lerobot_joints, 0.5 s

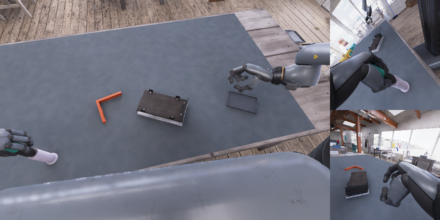R joints 79 95 -119 94 -162 -49 -89, 449 -324 186, -6 62 -78, 83 47 31, 3, tips 17 32 107, 25 60 109, 6 44 75, -13 40 66. L joints -37 53 34 116 101 -90 -81, 288 467 167, 2 -1 -100, -26 96 -1, 24, tips 18 -27 123, 25 -66 125, 6 -70 124, -14 -61 121. Torso joints 717. Base. Camera 113 -7 691, 45 -6 -89, -12 -99 0
{"right_j1.pos": 78.8, "right_j2.pos": 95.4, "right_j3.pos": -119.1, "right_j4.pos": 94.2, "right_j5.pos": -162.3, "right_j6.pos": -48.6, "right_j7.pos": -88.6, "right_grip.pos": 3, "right_thumb_x.pos": 17.1, "right_thumb_y.pos": 32.4, "right_thumb_z.pos": 107.4, "right_index_x.pos": 25.1, "right_index_y.pos": 59.8, "right_index_z.pos": 108.5, "right_middle_x.pos": 5.6, "right_middle_y.pos": 43.7, "right_middle_z.pos": 74.7, "right_ring_x.pos": -13.1, "right_ring_y.pos": 40.4, "right_ring_z.pos": 66.5, "left_j1.pos": -37.4, "left_j2.pos": 53.0, "left_j3.pos": 34.4, "left_j4.pos": 116.1, "left_j5.pos": 100.9, "left_j6.pos": -89.6, "left_j7.pos": -80.5, "left_grip.pos": 25, "left_thumb_x.pos": 17.9, "left_thumb_y.pos": -27.2, "left_thumb_z.pos": 123.4, "left_index_x.pos": 25.3, "left_index_y.pos": -66.5, "left_index_z.pos": 124.6, "left_middle_x.pos": 5.6, "left_middle_y.pos": -69.6, "left_middle_z.pos": 124.4, "left_ring_x.pos": -13.9, "left_ring_y.pos": -61.4, "left_ring_z.pos": 121.3, "t1.pos": 716.6, "forward.pos": 0.0, "left.pos": 0.0, "turn_left.pos": 0.0}

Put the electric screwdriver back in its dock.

{"right_j1.pos": 78.8, "right_j2.pos": 95.3, "right_j3.pos": -119.1, "right_j4.pos": 94.1, "right_j5.pos": -162.3, "right_j6.pos": -48.6, "right_j7.pos": -88.5, "right_grip.pos": 3, "right_thumb_x.pos": 17.2, "right_thumb_y.pos": 32.4, "right_thumb_z.pos": 107.4, "right_index_x.pos": 25.3, "right_index_y.pos": 60.6, "right_index_z.pos": 109.0, "right_middle_x.pos": 5.6, "right_middle_y.pos": 43.7, "right_middle_z.pos": 75.4, "right_ring_x.pos": -13.2, "right_ring_y.pos": 40.4, "right_ring_z.pos": 66.3, "left_j1.pos": -37.3, "left_j2.pos": 52.9, "left_j3.pos": 34.2, "left_j4.pos": 116.2, "left_j5.pos": 100.8, "left_j6.pos": -89.4, "left_j7.pos": -80.6, "left_grip.pos": 27, "left_thumb_x.pos": 17.8, "left_thumb_y.pos": -26.0, "left_thumb_z.pos": 123.5, "left_index_x.pos": 25.3, "left_index_y.pos": -67.3, "left_index_z.pos": 124.4, "left_middle_x.pos": 5.6, "left_middle_y.pos": -70.5, "left_middle_z.pos": 124.4, "left_ring_x.pos": -13.9, "left_ring_y.pos": -63.4, "left_ring_z.pos": 121.3, "t1.pos": 716.7, "forward.pos": 0.0, "left.pos": 0.0, "turn_left.pos": 0.0}
